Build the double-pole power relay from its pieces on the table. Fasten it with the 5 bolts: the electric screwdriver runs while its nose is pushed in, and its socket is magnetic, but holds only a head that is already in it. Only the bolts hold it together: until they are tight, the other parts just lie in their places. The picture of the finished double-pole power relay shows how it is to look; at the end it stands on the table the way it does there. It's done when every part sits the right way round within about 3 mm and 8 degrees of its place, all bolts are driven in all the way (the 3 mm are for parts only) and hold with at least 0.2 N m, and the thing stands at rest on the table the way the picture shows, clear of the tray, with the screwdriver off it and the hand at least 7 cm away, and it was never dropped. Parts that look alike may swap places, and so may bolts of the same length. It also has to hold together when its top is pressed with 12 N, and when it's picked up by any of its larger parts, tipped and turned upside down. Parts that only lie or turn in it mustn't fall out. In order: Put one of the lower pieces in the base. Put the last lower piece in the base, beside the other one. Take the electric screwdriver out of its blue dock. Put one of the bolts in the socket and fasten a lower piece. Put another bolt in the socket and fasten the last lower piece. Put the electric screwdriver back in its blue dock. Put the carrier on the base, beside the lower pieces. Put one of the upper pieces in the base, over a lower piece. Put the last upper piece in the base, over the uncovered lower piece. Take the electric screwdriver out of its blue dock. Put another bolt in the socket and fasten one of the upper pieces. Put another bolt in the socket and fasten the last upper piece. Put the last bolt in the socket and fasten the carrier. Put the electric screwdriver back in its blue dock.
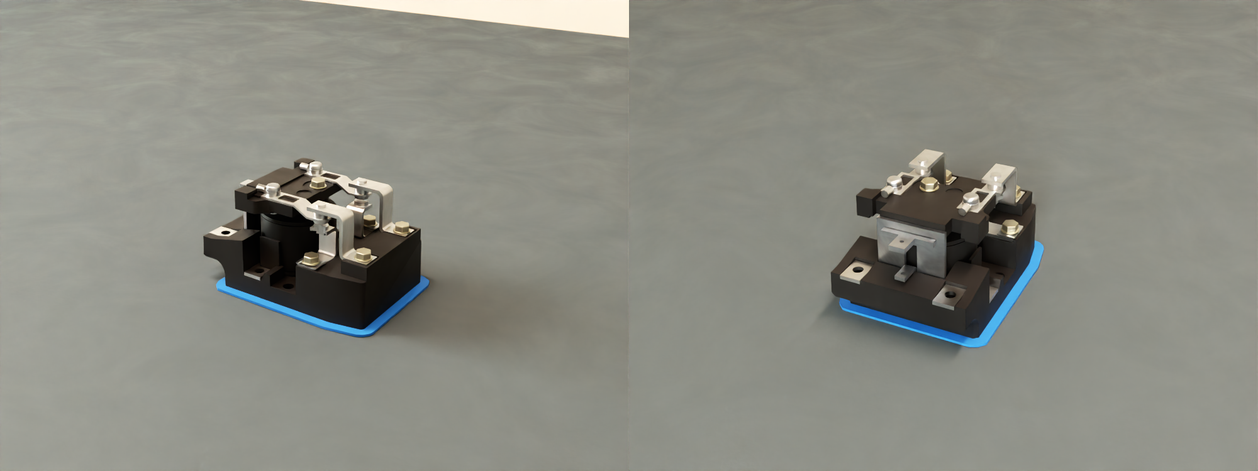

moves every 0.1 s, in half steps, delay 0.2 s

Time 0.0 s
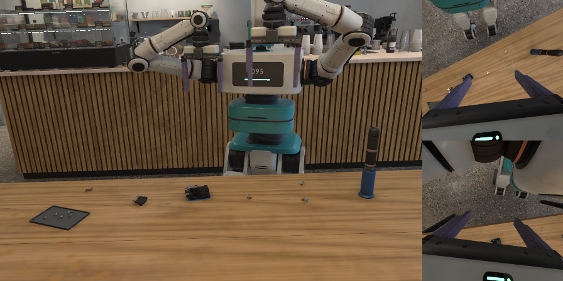C520 R489570586500600500595500470128e424537600 L545554516499600501596501470128e614515530

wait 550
B500500497
R498500505500502500500 L494500500500502500500 B500500489
R493500511500504500500 L482500502500504500500 B500500479
R489500517500508500500 L472500504500508500500 B500500468
R488500519500508500500 L466500506500508500500 B500500459
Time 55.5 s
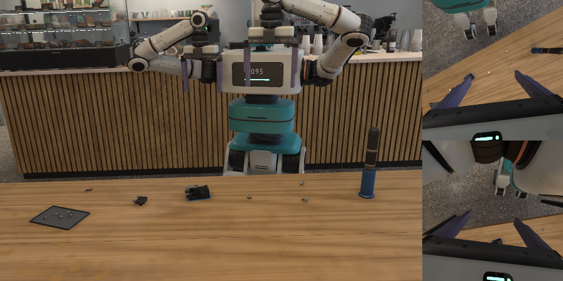C520 R488570588500600500594500467128e424537603 L542554516499600501595502467128e612514529

R490500520500508500500 L467500508500508500500 B500500450
R492500520500508500500 L469500509500508500500 B500500442
R494500519500508500500 L474500509500508500500 B500500436
R495500517500506500500 L477500508498506501500 B500500431
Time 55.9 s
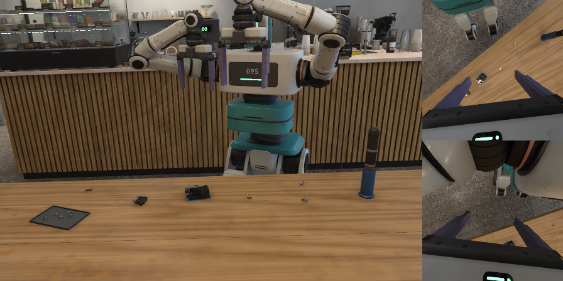C520 R482570602500600500586500449128e421538624 L520554521499600502586502449128e593514524

R497500516500506500500 L482500509498506501500 B500500426
R498500513 L484500510 B500500423
R499500509502502499500 L489500506500504500500 B500500423
R499500504502502499500 L494500502 B500500424
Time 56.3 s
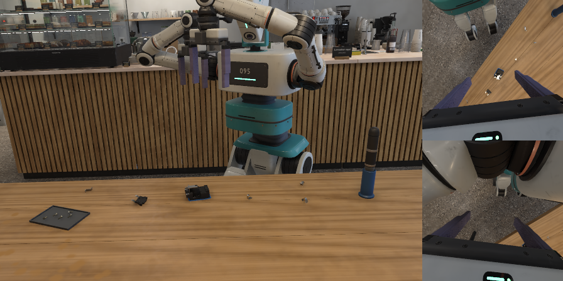C520 R478570622500600499569500428128e424538657 L493554534500600501569501428128e566514520

B500500425
R501500497 L502500499501498502500 B500500428
R500500494500498500500 L507500495 B500500434
R499500490500496500500 L509500488500496500500 B500500440
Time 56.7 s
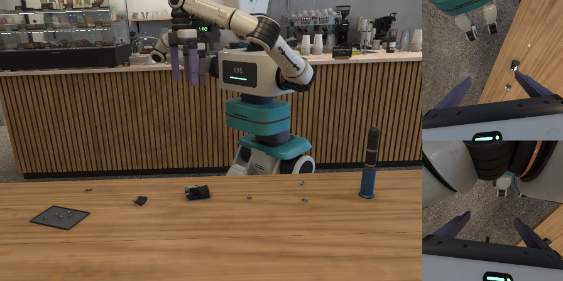C520 R480570641500600500549500413128e435538688 L473554552500600501549501413128e539514522

R498500488500496500500 L512500485500494500500 B500500447
R495500487500494500500 L513500483500494500500 B500500455
R494500483500492500500 L514500480500494500500 B500500464
R493500481500492500500 L517500475500494500500 B500500474
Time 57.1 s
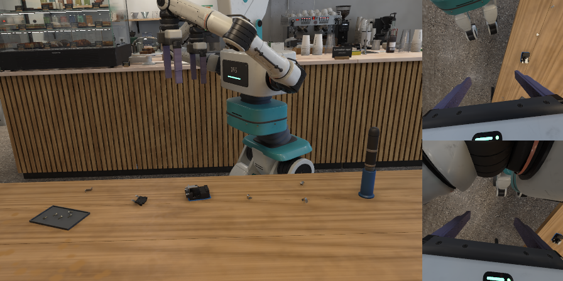C520 R483570652500600500535500406128e448538708 L462554565500600501536501407128e521514524

R493500479500492500500 L518500472500492500500 B500500484
R494500477500492500500 L520500472500490500500e524496477 B501500494
R492500477500492500500 L518500472500492500500 B507500500
R494500483500494500500 L514500478500494500500 B518500501
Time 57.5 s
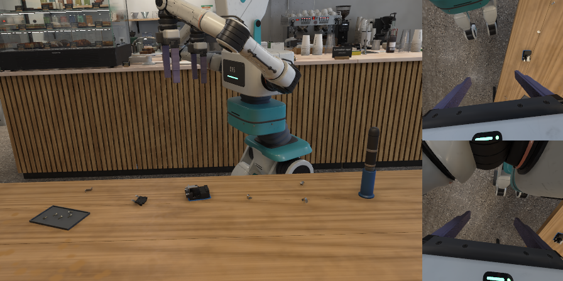C520 R483570653500600500535500406128e453538712 L462554566500600501535501406128e516515522

R494500489500496500500 L504502488 B531500500
L499502496 B542500500
B551500500
L499500496 B557500500
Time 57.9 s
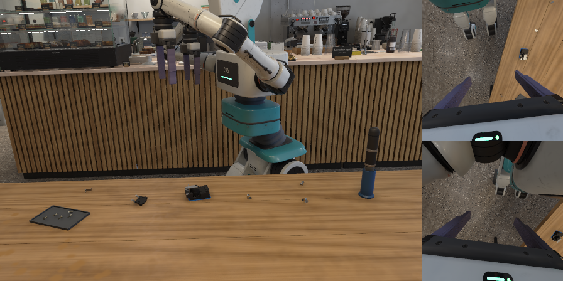C520 R473570646500600500539500408128e444538705 L456554558500600501538501408128e513514516

B560500499
B562500499
B561500500
B557500501
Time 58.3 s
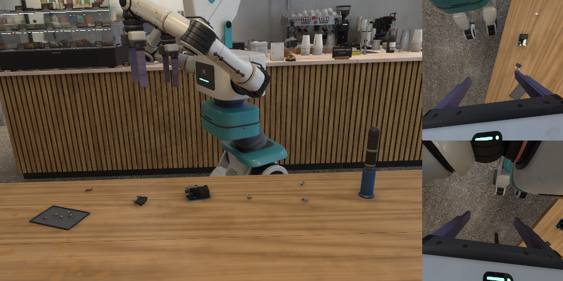C520 R449570636500600500539500408128e421538696 L431554548500600501538501408128e490515506

B551500500
B544500500
B534500500
B522500500
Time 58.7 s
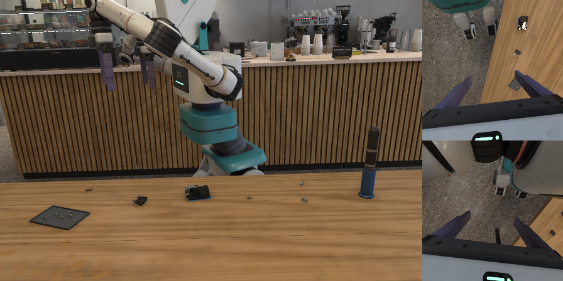C520 R426570627500600500539500408128e397538686 L408554538500600501538501408128e466515496

B510500500
R503500501 L505498502500498500500 B502500503
R501500496500498500500 L506500498 B499500509
R499500490500496500500 L509500488500496500500 B500500518
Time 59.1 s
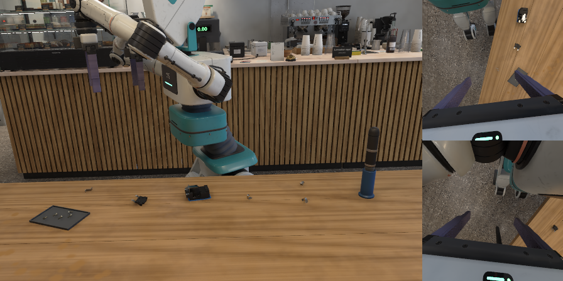C520 R418570623500600500539500408128e387538682 L401554535500600501539501408128e456515492

R495500485500494500500e497494491 L514500478501494502500 B500500527
R495500480500492500500 L517500477501494502500 B501500535
R497500480500494500500 L519500481500492500500 B501500542
R496500482500494500500 L517500481499492498500 B500500549
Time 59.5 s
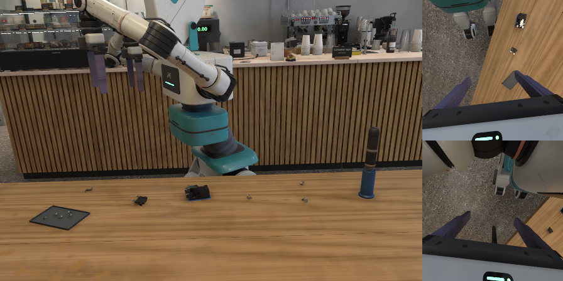C520 R417570616500600500548500412128e383538675 L408554527500600501548501412128e464515488

R497500484500494500500 L517500481500494500500 B500500556
R500500483499494503500 L520500484500494500500 B500500562
R500500483499494503500 L519500487500494500500 B500500567
R500500487500494500500 L516500490500496500500 B500500571
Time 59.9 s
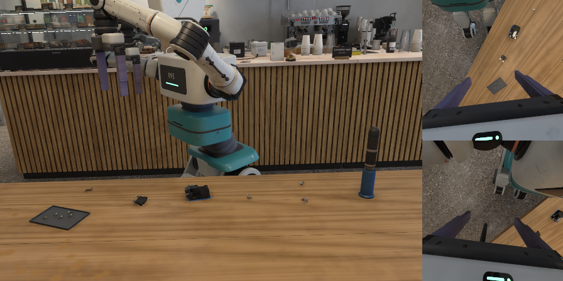C520 R415570600500600500565500424128e372537653 L425554511499600501566501425128e485515482

R501498491 L514498493500496500500 B500500574
R501500491500498500500 L513500493 B500500577
R502500493500496500500 L511500496502498499500 B500500579
R502500495 L508500497502498499500 B500500580
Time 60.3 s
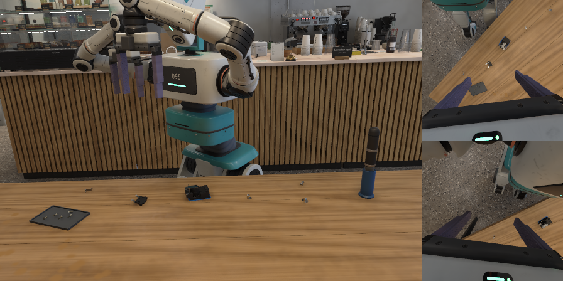C520 R417570580500600500582500443128e363537623 L450554497499600501583502444128e515516483

L504500501499498498500 B500500579
L503500501 B500500578
L498500501 B500500576
R499500503 L496500499500502500500 B500500573
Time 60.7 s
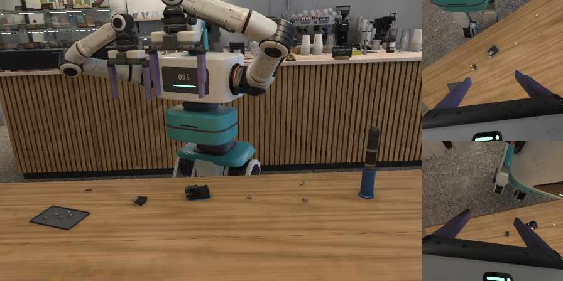C520 R425570562500600500594500467128e362537589 L478554490499600501595501468128e544517492

R497500503498502501500 L494500500 B500500570
R496500506 L489500500500502500500 B500500565
R494500508500504500500 L485500499500504500500 B500500559
R491500510 L482500498500504500500 B500500553
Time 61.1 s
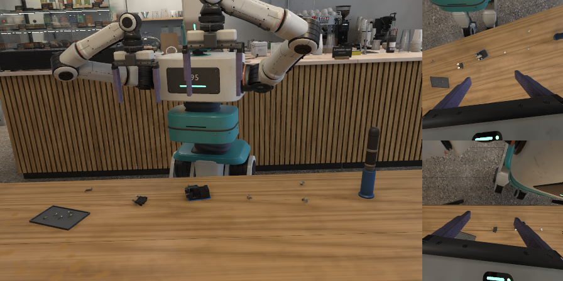C520 R434570548500600500599500488128e367537560 L502554490499600501599501489128e566516507

R489500510500506500500 L480498498500504500500 B500500547
R489500510500506500500 L480498497500506500500 B500500540
R489500510500506500500 L477500495500506500500 B500500532
R487500511500506500500 L475500494500506500500 B500500523
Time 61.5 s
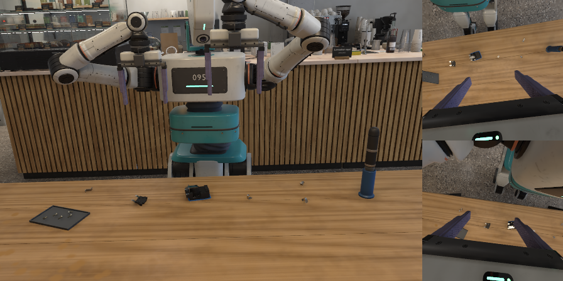C520 R441570542500600500600500500128e374537542 L515554492498600501600502501128e578516520

R485500512500508500500 L472500493500508500500e475492496 B500500515
R485500512500508500500 L472500493500508500500 B500500507
R485500512500506500500 L475500494498506501500
R489500510500506500500 L477500495498506501500
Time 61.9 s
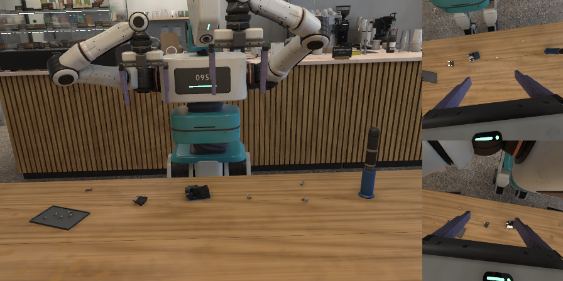C520 R442570541500600500600500502128e376538536 L517554492498600501600502502128e579515525

R492500507 L486500496
L495500498500502500500
hold
hold
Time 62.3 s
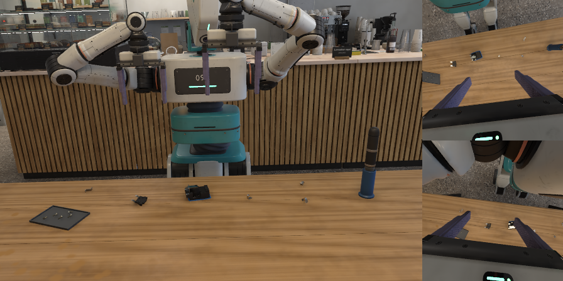C520 R439570543500600499600500498128e373538538 L512554491498600501600502498128e575515524

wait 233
L500500500500500500460
L500506500500496500460
L503514501500490500460e506494506
L506526500500480500500e513490512
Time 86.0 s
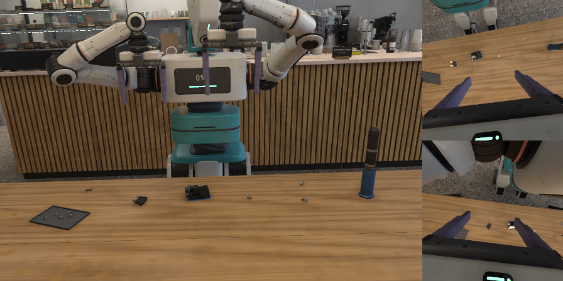C520 R439570543500600500600500498128e373538538 L513554491498600501600502499128e575515524

L507536502500468500500
L508548506500458500460
L511558507501450502460
L513566508501444502460e530512506
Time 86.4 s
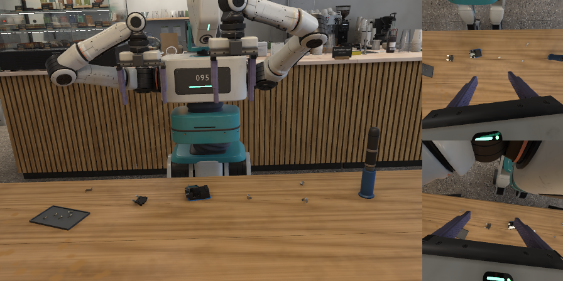C520 R439570543500600500600500498128e373538538 L514561492499600500598501518088e577514526

L513570508500442500460
L512570509500442500461
L512572509501440502500
L513572506501440502500
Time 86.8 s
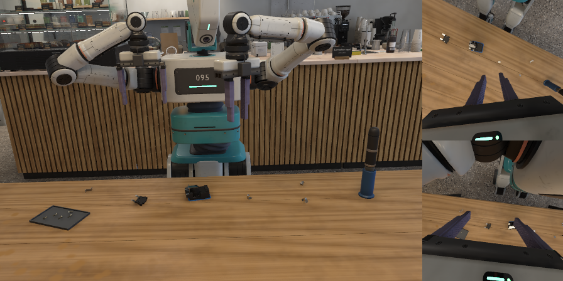C520 R439570543500600500600500498128e373538538 L517576493498600500582502558027e583517527

L513572506502440499500
L515570507502440499500
L516568509500440500500
L516568509498440501500
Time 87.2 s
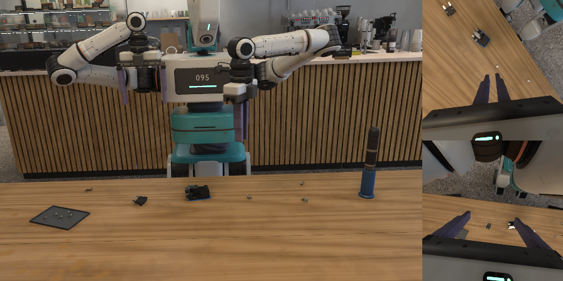C520 R439570543500600500600500498128e373538538 L520592495498600500547501588017e588521526

L514570510500442500500
L514572510500442500500
L513572508500440500500
L513570506500442500500
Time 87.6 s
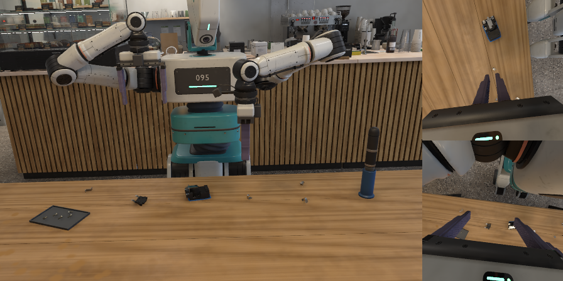C520 R439570543500600500600500498128e373538538 L523608497499600499503501600017e591526526

L513568506500444500500e502516495
L510558505498452501500
L508544504498460501500
L507532502500472500500
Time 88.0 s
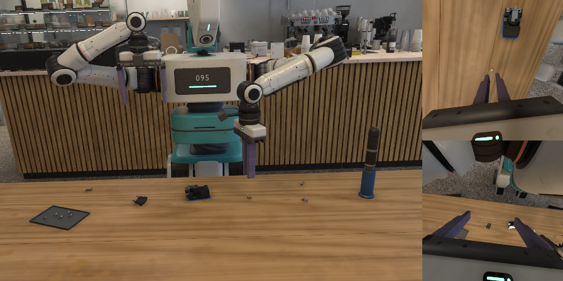C520 R439570543500600500600500498128e373538538 L526624498499600499460501592017e592530525

L504522501500482500500
L502512499500490500500
hold
hold
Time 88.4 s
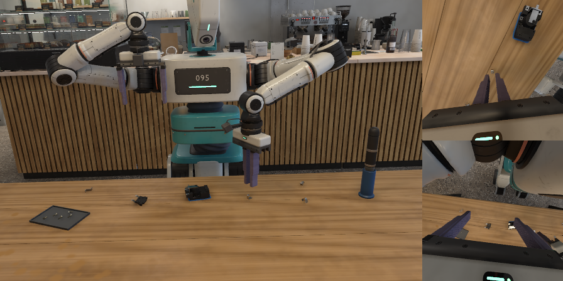C520 R439570543500600500600500498128e373538538 L527630499499600499443501582017e592533524

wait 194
L500502500
L498510501500502500500
L498518501500504500500
L500524500500504500500
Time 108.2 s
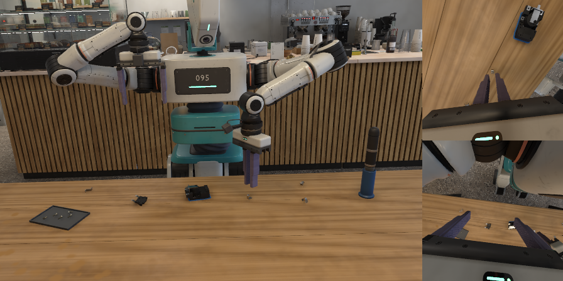C520 R439570543500600500600500498128e373538538 L527631499499600498442501582017e592533524

L502526499
L500526500
L498522501
L499516498
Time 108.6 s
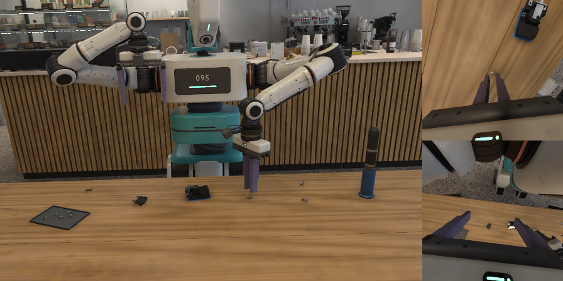C520 R439570543500600500600500498128e373538538 L528635499499600499444501583017e591536522

L501510497
L500504500
hold
hold
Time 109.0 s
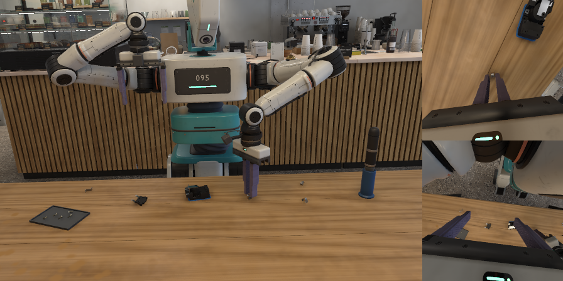C520 R439570543500600500600500498128e373538538 L527639498499600499444501583017e591538521

L500500500500502500483
hold
hold
hold
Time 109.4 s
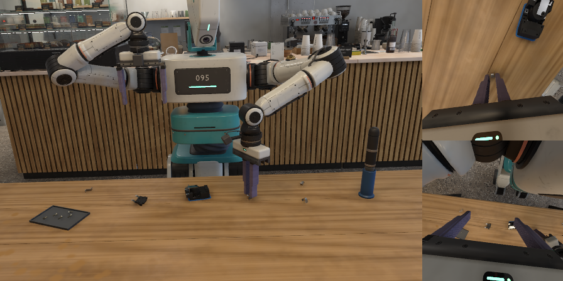C520 R439570543500600500600500498128e373538538 L527639499499600499445501583017e590538521

hold
hold
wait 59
L500490500e501490502
L498478501501498502500
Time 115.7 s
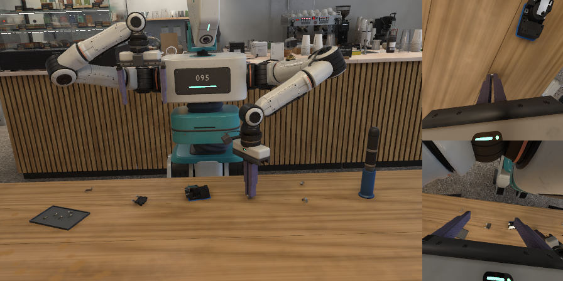C520 R439570543500600500600500498128e373538538 L527639499499600499445501583007e591538521

L485470505501488504500
L469466509501474504500
L450470515505460507500
L435476521506448511500e471484489
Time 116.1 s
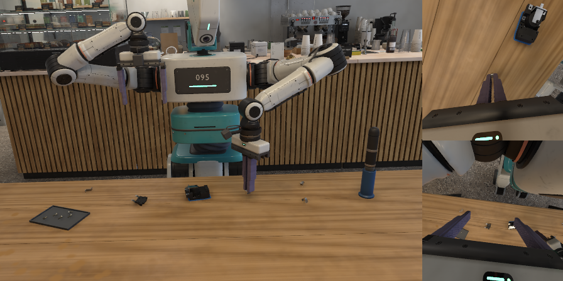C520 R439570543500600500600500498128e373538538 L525634499498600499439499579007e591535522

L427480522508442512500
L425482522510440511500
L425484522510440511500
L425482522512440511500
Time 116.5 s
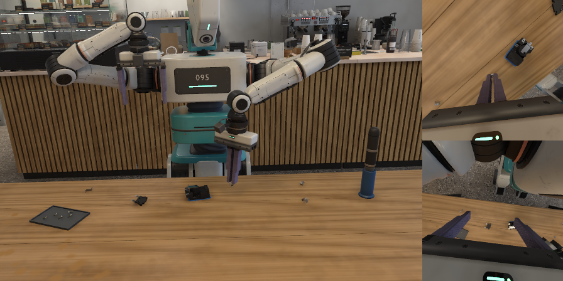C520 R439570543500600500600500498128e373538538 L511629504490600502413491549007e585532520

L427482522514440510500
L428484519514442510500
L440498517513452508500e463490492
L453516512511462507500
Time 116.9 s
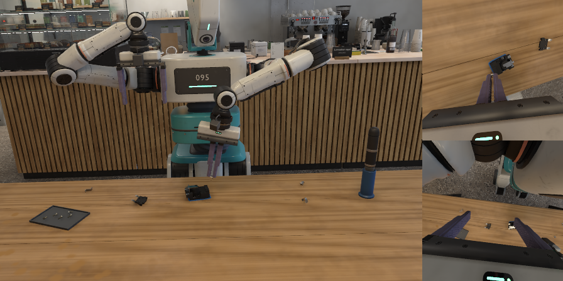C520 R439570543500600500600500498128e373538538 L494625509481598505402481503007e576530516

L473526507506478504500
L491526503503492501500
L498516501500498500500
hold
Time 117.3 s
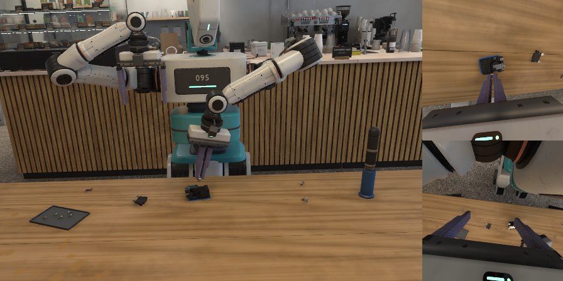C520 R439570543500600500600500498128e373538538 L485629512476597507405478479007e569530514

L502502499
hold
hold
hold
hold
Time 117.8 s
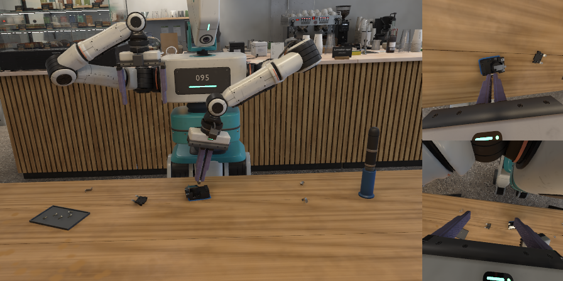C520 R439570543500600500600500498128e373538538 L485630512476597507405478479007e568531514

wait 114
L500504500
L503512501499502498500
L505516502
L503514501
L500510500
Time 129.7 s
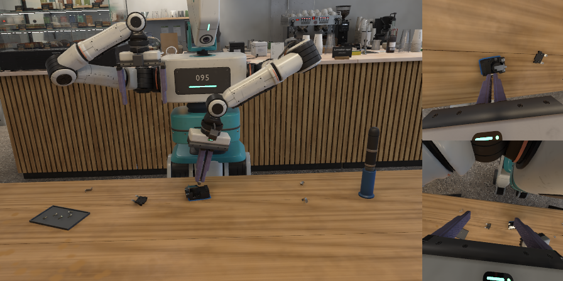C520 R439570543500600500600500498128e373538538 L485631512477597507405479479007e568531514

L500508500
hold
L500502500
L500502500
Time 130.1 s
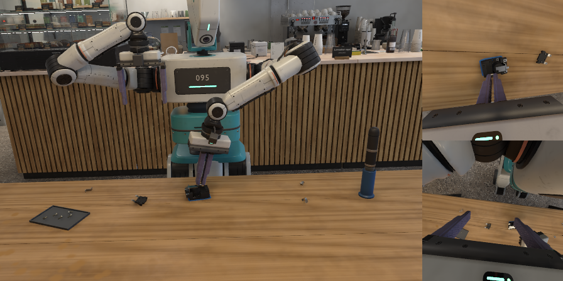C520 R439570543500600500600500498128e373538538 L486634512477597506404479479007e568533513

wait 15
L504500499
hold
L503500497
L503502497499500498500
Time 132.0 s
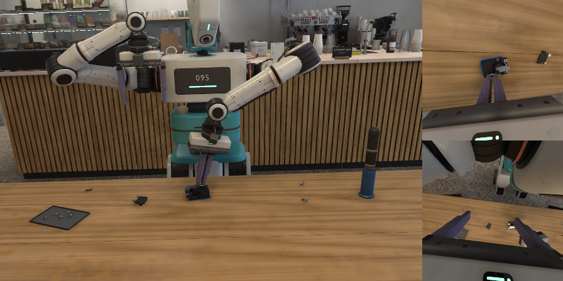C520 R439570543500600500600500498128e373538538 L486634512477597506404479479007e568533513

L504502499495500498500
L504502501490500497500
L503502501488500496500
L503502501488500496500
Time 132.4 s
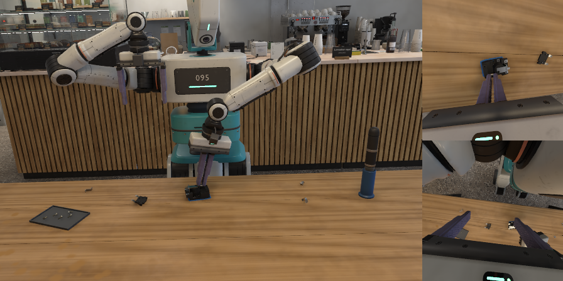C520 R439570543500600500600500498128e373538538 L486634511477597505404479480007e568532513

L503504501488500496500
L503504501490500497500
L503502501492500496500
hold
